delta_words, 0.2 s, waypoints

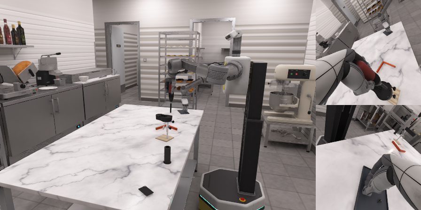R 308 658 2289, 0 100 0, -5 0 -100, 0, tips 19 45 122, 20 56 123, 7 48 69, -11 46 61. L 98 298 1562, 0 100 0, 24 0 -97, 28, tips 16 -32 133, 24 -78 135, 6 -76 135, -11 -72 131. Base. Camera 1424, 0 24 97, 100 0 0

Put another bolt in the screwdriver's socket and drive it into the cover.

R left 1 up 5 near 1 tipaway 0t500504499i501496498m500499501r500500501 L left 11 up 14 away 21 tipright 2 close 15t504462483i498531489m500512496 B500500500
